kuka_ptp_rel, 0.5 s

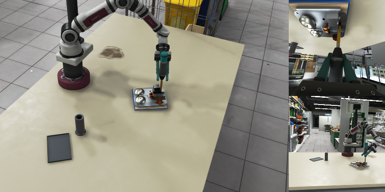R joints -31 50 86 -83 84 111, 473 58 897, 31 -76 -58, 93 37 2, 33. Camera 786 -1160 1820, -24 73 -64, 93 36 7

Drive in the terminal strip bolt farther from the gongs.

PTP_REL {A1 0.09, A2 0.71, A3 -0.05, A4 -0.07, A5 -0.49, A6 0.74}
GRIP(0.0)
